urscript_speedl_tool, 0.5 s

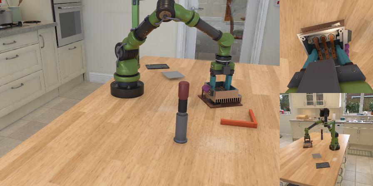R 371 424 1148, -1 100 0, -98 -1 -18, 64. Camera 485, 0 36 93, 100 0 0

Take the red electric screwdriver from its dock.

speedl(in_tool([0.000, -0.001, -0.002, 0.01, 0.00, 0.00]), a=5)
rq_move(83)
